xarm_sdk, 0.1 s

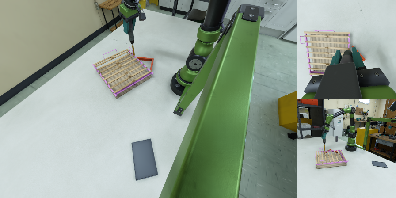R 410 -40 221, 33 -6 -94, -19 -98 -1, 35. Camera 12 444 528, 23 -41 -88, -87 -49 0
arm.set_servo_cartesian([410.2, -39.8, 220.5, -179.7, -19.4, -11.3])
arm.set_gripper_position(318)

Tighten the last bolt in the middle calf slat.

arm.set_servo_cartesian([409.3, -40.3, 215.5, -179.6, -19.6, -11.4])
arm.set_gripper_position(9)
